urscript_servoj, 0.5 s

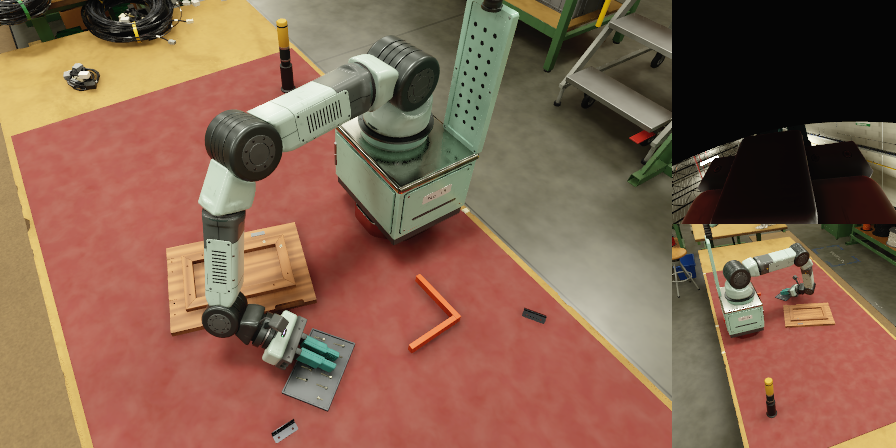R joints -8 81 14 80 46 68 25, 348 273 784, -63 67 -39, -73 -68 0, 13. Camera 552 655 1690, -33 -57 -76, -86 51 -1
servoj([-0.1417, 1.4195, 0.2370, 1.3979, 0.7954, 1.1935, 0.4341])
rq_move(219)

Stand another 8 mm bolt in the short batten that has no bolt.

servoj([-0.1489, 1.4303, 0.2363, 1.3818, 0.7905, 1.1976, 0.4371])
